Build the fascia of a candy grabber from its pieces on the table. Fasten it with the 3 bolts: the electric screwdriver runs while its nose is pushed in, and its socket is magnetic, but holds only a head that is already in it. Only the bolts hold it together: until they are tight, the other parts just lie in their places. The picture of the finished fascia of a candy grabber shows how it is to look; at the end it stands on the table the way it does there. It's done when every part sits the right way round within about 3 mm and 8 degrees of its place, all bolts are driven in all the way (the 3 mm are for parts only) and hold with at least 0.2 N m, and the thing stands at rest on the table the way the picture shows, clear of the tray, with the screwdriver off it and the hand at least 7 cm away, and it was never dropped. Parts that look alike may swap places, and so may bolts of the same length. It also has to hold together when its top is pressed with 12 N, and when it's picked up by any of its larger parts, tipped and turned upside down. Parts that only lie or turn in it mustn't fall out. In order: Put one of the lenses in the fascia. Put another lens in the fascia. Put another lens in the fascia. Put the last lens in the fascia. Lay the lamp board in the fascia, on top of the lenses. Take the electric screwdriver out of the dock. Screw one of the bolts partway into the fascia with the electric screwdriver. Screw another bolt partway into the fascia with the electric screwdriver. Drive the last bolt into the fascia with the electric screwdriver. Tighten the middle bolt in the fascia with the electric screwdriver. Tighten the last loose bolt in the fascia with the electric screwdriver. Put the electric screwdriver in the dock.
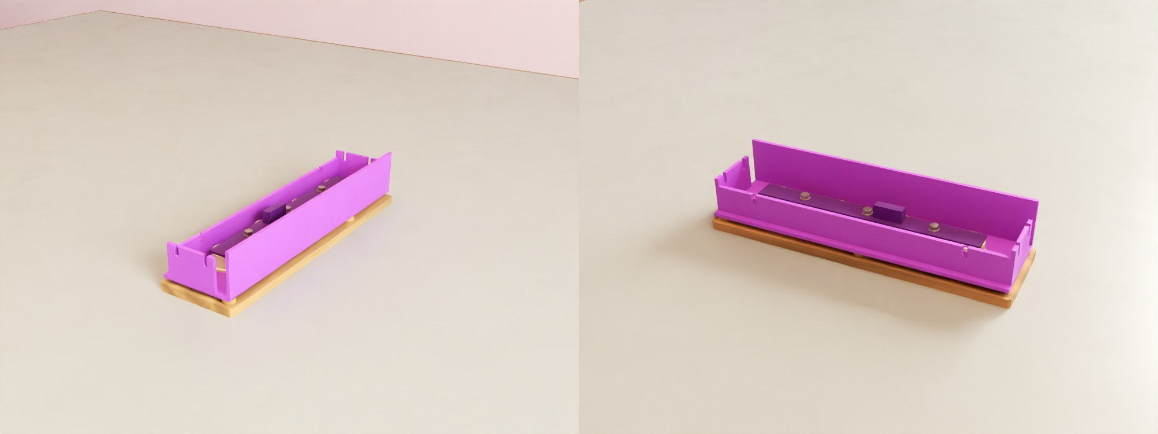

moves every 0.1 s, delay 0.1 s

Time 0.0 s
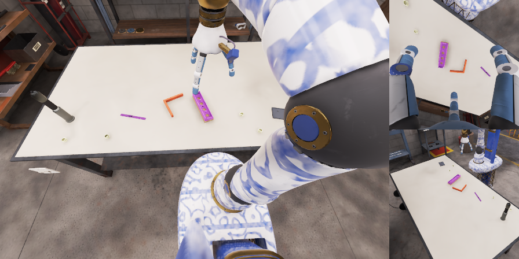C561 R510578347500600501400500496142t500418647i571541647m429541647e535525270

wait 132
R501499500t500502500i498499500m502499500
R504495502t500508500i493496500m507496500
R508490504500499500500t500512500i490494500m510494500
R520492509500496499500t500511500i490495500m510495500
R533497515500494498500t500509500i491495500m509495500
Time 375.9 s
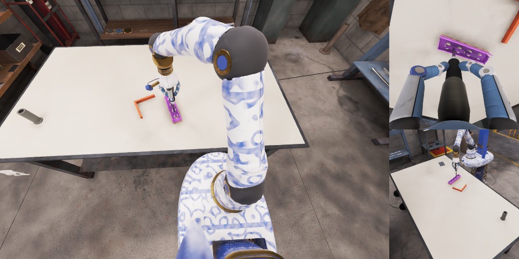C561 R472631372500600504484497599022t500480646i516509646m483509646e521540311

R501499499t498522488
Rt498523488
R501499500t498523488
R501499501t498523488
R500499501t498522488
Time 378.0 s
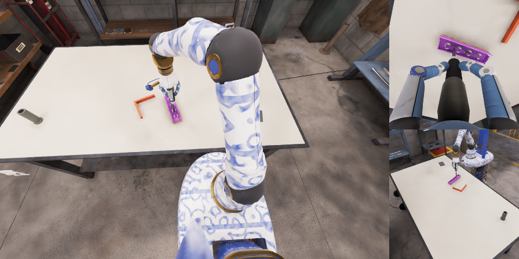C561 R472631372500600504484497599022t500480646i516509646m483509647e517539309

Rt498523488
Rt498523488
Rt498523488m528481480
Rt498523488
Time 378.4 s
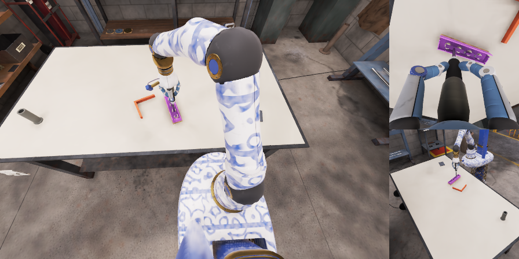C561 R472631372500600504484497599022t500480646i516509646m483509647e517539309

Rt498523488
R501499499t498523488
Rt498523488
Rt498523488
R500500498t498523488
R501499498t498523488i478487486
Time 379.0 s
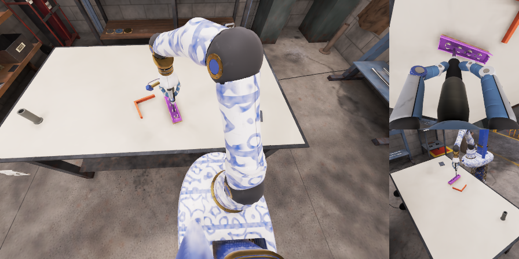C561 R472631372500600504484496599022t500480646i516509646m483509647e517539309

Rt498523488
Rt498523488
R501499501t498523488m528481479
R500499501t498523488
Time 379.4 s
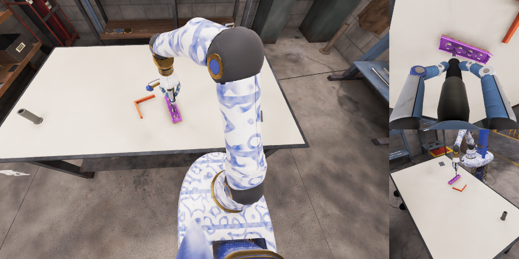C561 R473631371500600504484497599022t500480646i517509646m483509647e518539309

R499500501t498523488
Rt498523488
R499499499t498523488
R499499498t498523488i477488486
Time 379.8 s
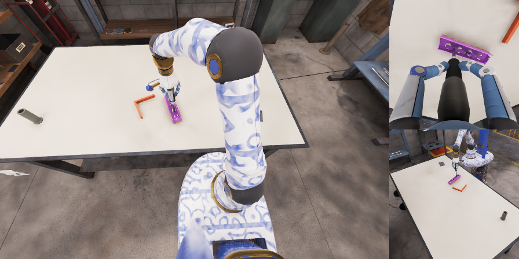C561 R472632372500600504484497599022t500480646i517509646m483509646e517539309

R500500498t498523488
R501500499t498523488
R502499500t498523488m528481480
R501499500t498523487
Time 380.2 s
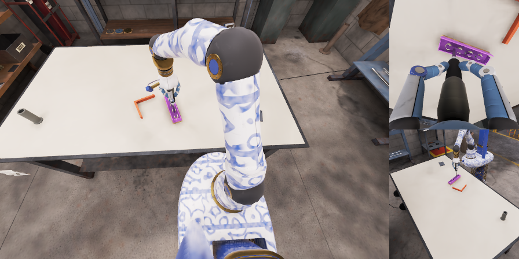C561 R472632371500600504484497599022t500480646i516509646m483509646e517539309

Rt498523488
R500500500t498523488
R500499501t498523488
R500499501t498523488
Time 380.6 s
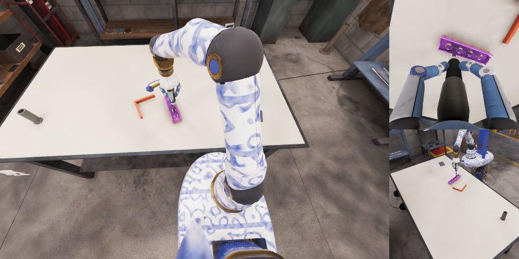C561 R472632371500600504484496599022t500480646i516509646m483509647e517539309

R499499501t498523488
R499500500t498523488
R499500499t498523488
R500500498t498523488
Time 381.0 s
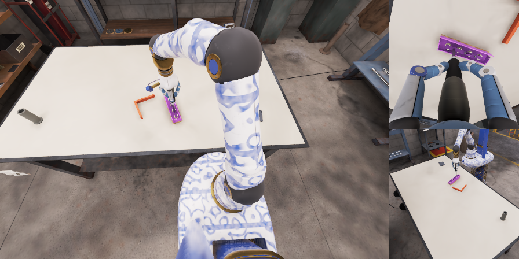C561 R472633372500600504484497599022t500480646i516509646m483509647e517539309

R501500498t498523487
R502500499t498523487m527481480
R502499501t498523487
Rt498523488
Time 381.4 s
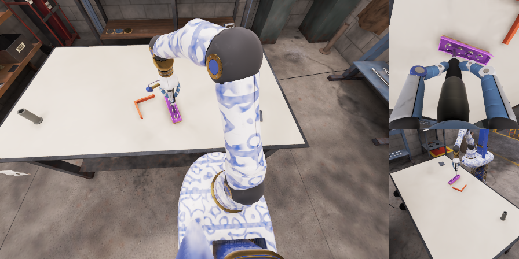C561 R472633371500600504484496599022t500480646i516509646m483509646e517539309

R500499502t498523488
Rt498523488
R499500500t498523488
Rt498522488
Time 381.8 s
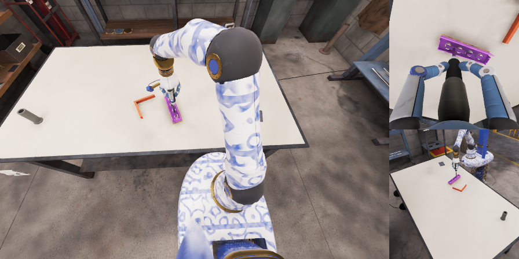C561 R472633372500600504484497599022t500480646i516509646m483509647e517539309

R500499499t498522488
Rt498523488
Rt498523488
Rt498523488
Rt498523488
Rt498523488e493499496
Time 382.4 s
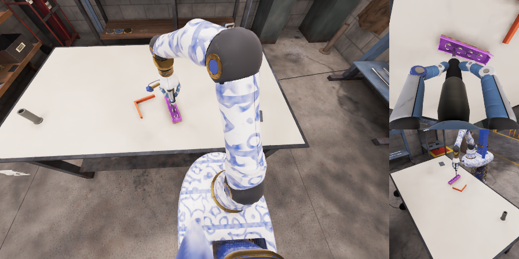C561 R472633372500600504484497599022t500480646i516509646m483509647e517539309

Rt498523488
Rt498523488i478487486
Rt498523488
Rt498523488
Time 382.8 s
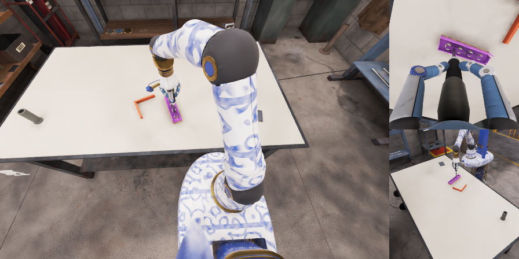C561 R472633372500600503484497599022t500480646i516509646m483509647e515539308

Rt498522488m528481480
Rt498522488
Rt498523488
Rt498523488
Rt498523488
Rt498522488
Rt498522488
Rt498523488
Rt498523488
Rt498523488
Rt498522488
Rt498522488
Rt498523488
Rt498523488
Rt498523488
Rt498523488
Rt498523488
Rt498523488
Rt498523488
Rt498523488
Rt498523488
Rt498523488
Rt498523488
Rt498523488
Rt498523488
Rt498523488
Rt498523488
Rt498523488
Rt498523488
Rt498523488
Rt498523488
Rt498523488
Rt498523488
Rt498523488
Rt498523488
Rt498523488
Rt498523488m527481480
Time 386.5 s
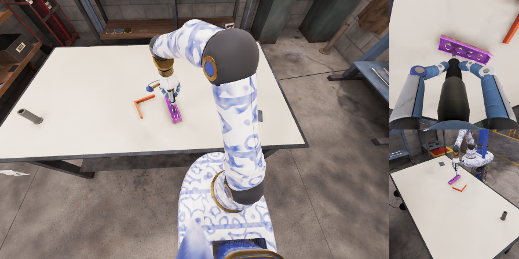C561 R472633372500600504484497599022t500480646i516509646m483509647e516539308

Rt498523488
Rt498523488
R500500500t498523488
R500502500t498523488
R500503500t498523488
R500504500t498522488
R500504500t498522488
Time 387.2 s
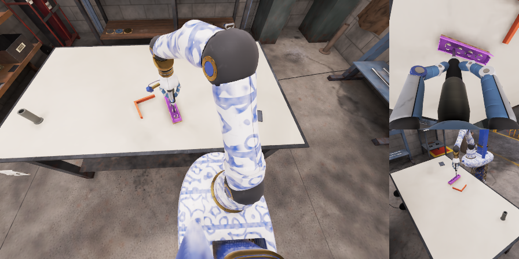C561 R472633372500600504484496599022t500480646i516509646m483509646e515539308

Rt498523488
Rt498523488
R500503500t498522488
Rt498522488
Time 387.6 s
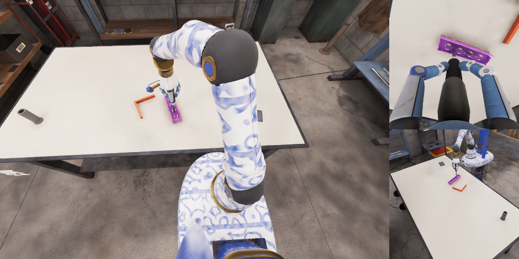C561 R472634372500600504484496599022t500480646i516509646m483509646e515539308

Rt498522488
R501503500t498523488
R501504499t498523488
Rt498522488
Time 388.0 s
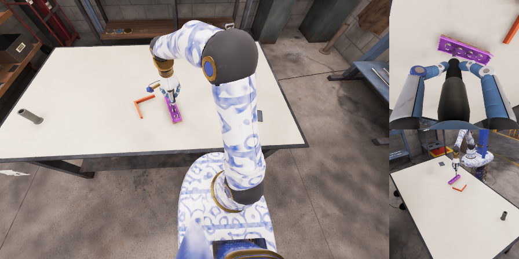C561 R472634372500600504484496599022t500480646i516509646m483509646e515539308

Rt498522488i477488486
R500502500t498523488
R500499500t498523488
R500498500t498522488
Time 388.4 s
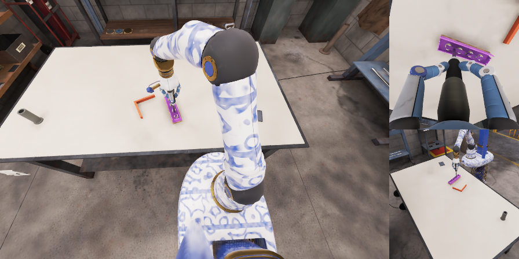C561 R472634372500600504484496599022t500481646i516509646m483509646e515539308

Rt498522488
Rt498523487
Rt498523487
Rt498523488
Rt498522488
Rt498522488
Rt498522488
Rt498523488
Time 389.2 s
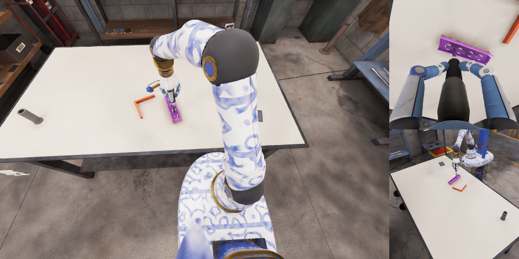C561 R472633372500600504484496599022t500481646i516509646m483509646e515539308

Rt498523488
Rt498522488
Rt498522488
Rt498522488
Rt498523488
Rt498523488i478487486
Rt498522488
Rt498522488
Rt498522488
Rt498522488
Rt498522488
Rt498522488
Rt498522488
Rt498522488
Rt498522488
Rt498522488
Rt498522488
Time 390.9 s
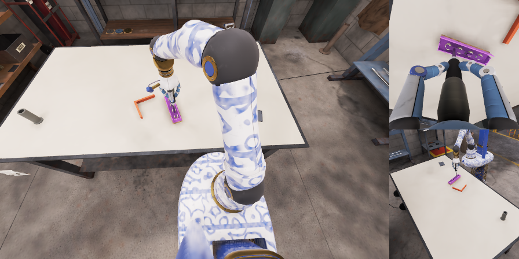C561 R472633372500600504484496599022t500481646i516509646m483509646e515539308

Rt498522488
Rt498522488
Rt498522488
Rt498522488
Rt498522488
Rt498522488
Rt498522488
Rt498522488
Rt498522488
Rt498522488
Rt498522488
Rt498522488
Rt498522488
Rt498522488
Rt498522488
Rt498522488
Rt498522488
R499501500499500500500t498522488
R498501502497500501500t498522488
R498502502497500501500t499514494i486492493m517488490
R499502502498500500500t500502499i497499499m503498499
